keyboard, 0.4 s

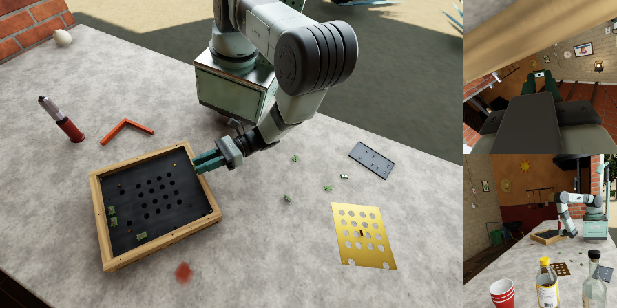R -60 531 301, -89 10 -44, 41 -22 -88, 22. Camera 644, 5 84 54, 100 -6 0

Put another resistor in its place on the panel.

> a21 r8 s5 k19 e8 l18 x6
